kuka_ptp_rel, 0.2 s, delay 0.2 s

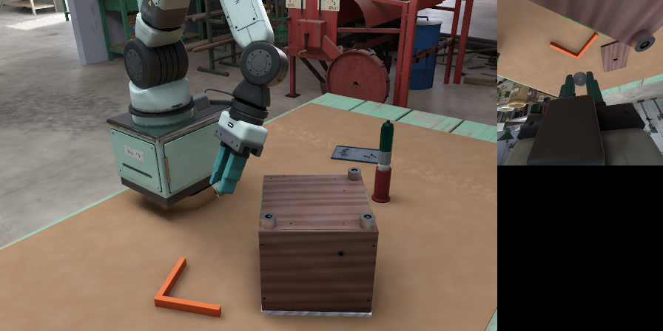R joints 6 26 -4 123 -37 42 -49, 355 -183 233, -14 -41 -90, 94 -33 1, 25. Camera 890 -694 634, -61 66 -45, 75 66 -4

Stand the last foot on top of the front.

PTP_REL {A1 -6.30, A2 3.74, A3 0.39, A4 -4.25, A5 -4.13, A6 4.94, A7 2.96}
GRIP(0.3)
